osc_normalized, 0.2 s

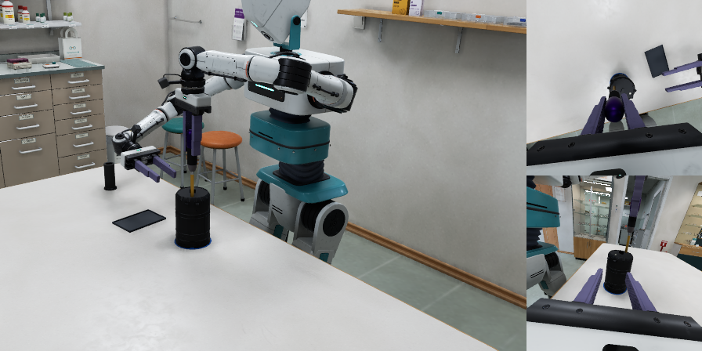R 447 -120 161, -17 97 -18, 98 17 0, 54. L 456 86 311, 2 0 -100, 0 -100 0, 35. Base. Camera 1179 1447 805, -55 -76 -35, -82 57 4

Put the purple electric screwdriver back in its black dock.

[0.000, 0.000, 0.000, 0.000, 0.000, 0.000, 0.16, 0.000, 0.000, 0.054, 0.000, 0.000, 0.000, 1.00, 0.000, 0.000, 0.000]
